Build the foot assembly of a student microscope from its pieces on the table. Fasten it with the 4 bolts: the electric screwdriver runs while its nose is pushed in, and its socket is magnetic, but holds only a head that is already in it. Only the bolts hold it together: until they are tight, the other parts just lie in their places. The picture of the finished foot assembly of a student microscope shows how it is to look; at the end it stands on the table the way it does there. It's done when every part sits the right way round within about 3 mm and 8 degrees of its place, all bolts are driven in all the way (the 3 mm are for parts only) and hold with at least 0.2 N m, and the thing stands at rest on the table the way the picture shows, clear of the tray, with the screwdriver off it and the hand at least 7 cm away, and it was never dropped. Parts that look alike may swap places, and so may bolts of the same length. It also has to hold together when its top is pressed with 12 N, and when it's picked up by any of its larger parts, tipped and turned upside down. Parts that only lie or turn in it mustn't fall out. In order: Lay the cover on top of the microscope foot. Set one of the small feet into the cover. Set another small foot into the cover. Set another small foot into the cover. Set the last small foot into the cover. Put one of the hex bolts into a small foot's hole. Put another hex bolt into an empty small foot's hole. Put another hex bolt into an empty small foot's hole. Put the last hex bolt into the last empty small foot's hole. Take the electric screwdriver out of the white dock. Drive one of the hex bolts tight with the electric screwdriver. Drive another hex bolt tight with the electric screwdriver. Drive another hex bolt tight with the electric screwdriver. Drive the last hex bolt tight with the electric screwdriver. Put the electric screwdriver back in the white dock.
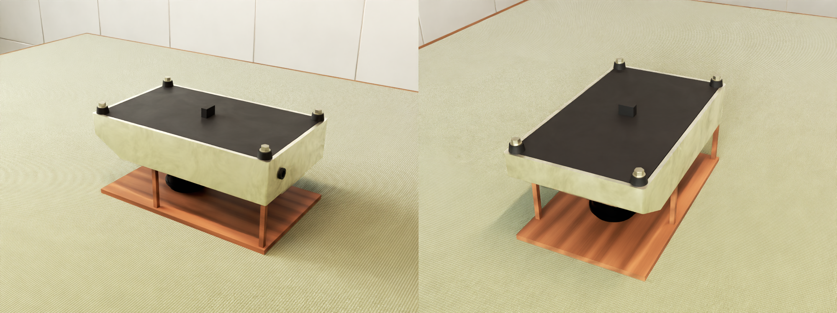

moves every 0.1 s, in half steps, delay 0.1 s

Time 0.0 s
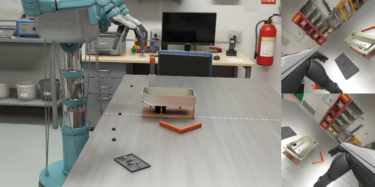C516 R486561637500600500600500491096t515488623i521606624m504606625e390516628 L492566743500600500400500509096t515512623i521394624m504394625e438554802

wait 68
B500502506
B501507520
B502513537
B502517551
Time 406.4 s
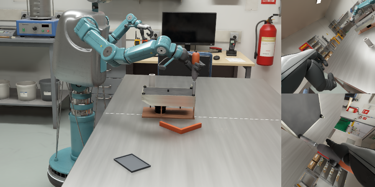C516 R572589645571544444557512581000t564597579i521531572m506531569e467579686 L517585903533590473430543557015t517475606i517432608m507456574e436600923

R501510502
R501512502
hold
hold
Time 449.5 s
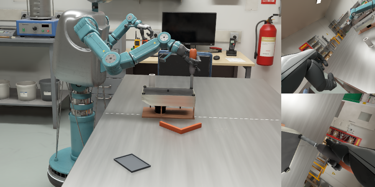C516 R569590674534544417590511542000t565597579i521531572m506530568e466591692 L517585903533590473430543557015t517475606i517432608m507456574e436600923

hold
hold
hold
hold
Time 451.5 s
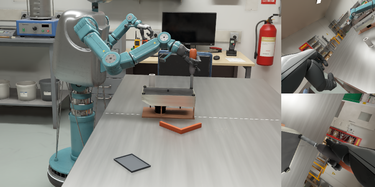C516 R569590674534544417590511542000t565597579i521531572m506530568e466591692 L517585903533590473430543557015t517475606i517432608m507456574e436600923

hold
hold
hold
hold
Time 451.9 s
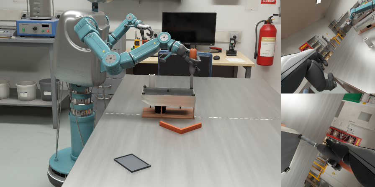C516 R569590674534544417590511542000t565597579i521531572m506530568e466591692 L517585903533590473430543557015t517475606i517432608m507456574e436600923

hold
R500504503
R500492503
R501478502
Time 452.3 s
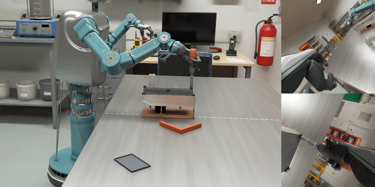C516 R569589674534544417590511542000t565597579i521531572m506530568e467591692 L517585903533590473430543557015t517475606i517432608m507456574e436600923

R500460503
R495438514500496500500m499505489
R486436541500484500500
R479444564500472500500
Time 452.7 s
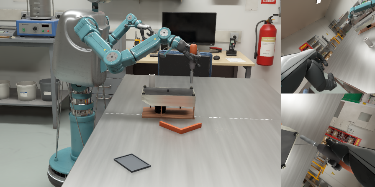C516 R569582675534543417589512543000t565596579i521531572m506530568e468588692 L517585903533591473430543557015t517475606i517432608m507456574e436600923

R472454582502464499500
R467462588502462499500
R465470590500462500500
R465476590500460500500
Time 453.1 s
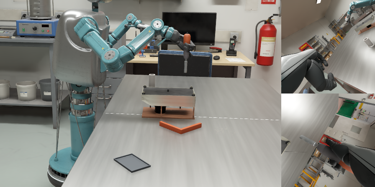C516 R564572691553542427577511562000t565596579i521531572m505530568e466586689 L517585903533591473430543557015t517475606i517432608m507456574e436600923

R466480591502460499500
R466484594503460500500
R466488594501460502500
R465492592502460499500
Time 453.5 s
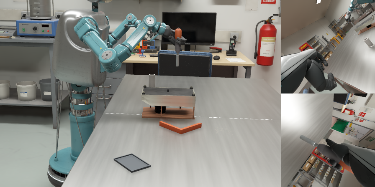C516 R558568711572542444557511581000t565596579i521531572m505530568e463586687 L517585903533591473430543557015t517475606i517432608m507456574e436600923

R468496593502460499500
R470498593502460499500
R472500592503460500500
R472502592503460500500
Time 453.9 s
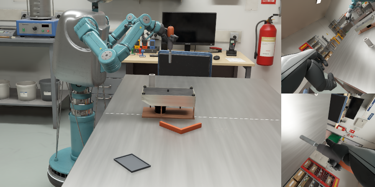C516 R551567731585541466532511594000t565596579i521531572m505530568e463586687 L517585903533591473430543557015t517475606i517432608m507456574e436600923

R471504590500460500500
R470506589500460500500
R470506589500460500500
R471508590503460500500
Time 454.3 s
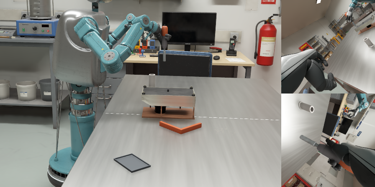C516 R546568751591540491505511599000t565596579i521531572m505530568e465588690 L517585903533591473430542557015t517475606i517432608m507456574e436600923

R474510591503460500500e525516533
R474514591500460500500
R472520592500462500500
R470528593502462499500
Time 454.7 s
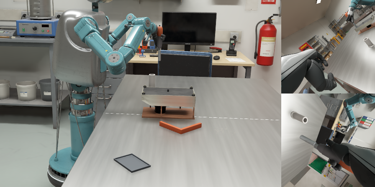C516 R540570771590540517477510597000t565596579i521531572m505530568e470591696 L517585903533591473430542557015t517475606i517432608m507456574e436600923

R472536592503460500500
R472542589501460502500
R474550585500462500500
R477554575500468500500
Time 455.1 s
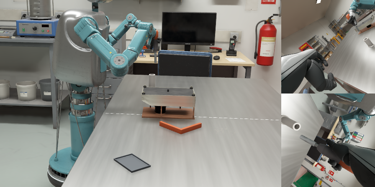C516 R534577791582539542451509587000t565596579i521531572m505530568e474595704 L517585903533591473430542557015t517475606i517432608m507456574e436600923

R484556552500478500500
R492548529500486500500
R496528511
hold
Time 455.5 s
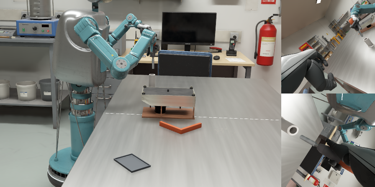C516 R530589803574538555437510577000t565596579i521531572m505530568e474601710 L517585903533591473430542557015t517475606i517432608m507456574e436600923

hold
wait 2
R500498500498500501500
hold
hold
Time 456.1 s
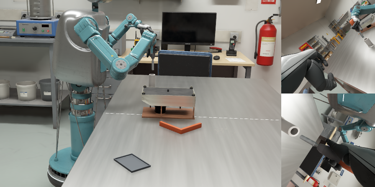C516 R530590803574538556437510577000t565596579i521531572m505530568e474601710 L517585903533591473430543557015t517475606i517432608m507456574e436600923

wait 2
R499502498498500501500
R499516498495500504500
R499532498492500503500
R499542498492500503500
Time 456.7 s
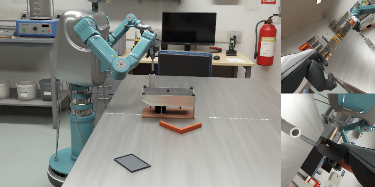C516 R530592803573540555436511576000t565596579i521531572m505530568e474601710 L517585903533591473430543557015t517475606i517432608m507456574e436600923

R496550498494500502500
R498562497
R499570498
R500562500
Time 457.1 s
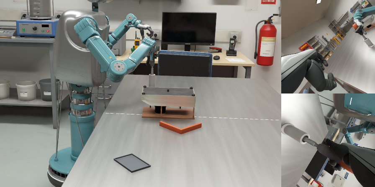C516 R530604803573542554436513576000t565596579i521531572m505530568e470604710 L517585903533591473430543557015t517475606i517432608m507456574e436600923

R498550501e476524505
R498538501
R500528500
R502514499
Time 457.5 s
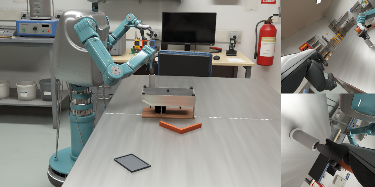C516 R530614803573542554436513576000t565596579i521531572m505530568e465609711 L517585903533591473430542557015t517475606i517432608m507456574e436600923

hold
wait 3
R500502500
R500508500
R500510500
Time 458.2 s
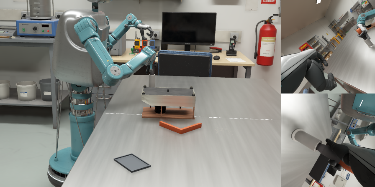C516 R530615803573542554436513576000t565596579i521531572m505530568e465609711 L517585903533591473430543557015t517475606i517432608m507456574e436600923

R499510498
R499508498
R499506498
R500504500
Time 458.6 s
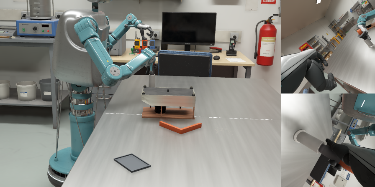C516 R530617803573542554436513576000t565596579i521531572m505530568e464610711 L517585903533591473430543557015t517475606i517432608m507456574e436600923

hold
R500498500
hold
hold
hold
